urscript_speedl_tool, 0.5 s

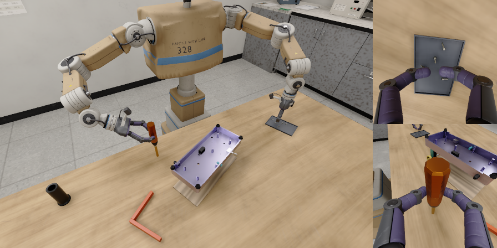R -151 543 534, 86 50 11, 12 0 -99, 22, tips 0 -19 145, 0 19 146. L 500 679 772, 0 100 0, 54 0 84, 12, tips 0 15 130, 0 -14 130. Base. Camera 717, -1 68 74, 100 2 0

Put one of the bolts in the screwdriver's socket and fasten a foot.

speedl(in_tool([0.000, 0.000, 0.000, 0.00, 0.00, 0.00]), a=5) # right
rq_move(241) # right
set_thumb([0.000, 0.000, 0.000]) # right
set_index([0.000, 0.000, 0.000]) # right
speedl(in_tool([0.000, 0.001, 0.053, 0.01, -0.01, -0.05]), a=5) # left
rq_move(230) # left
set_thumb([0.000, 0.000, 0.000]) # left
set_index([0.000, 0.000, 0.000]) # left
set_base([0.000, 0.000, 0.000])
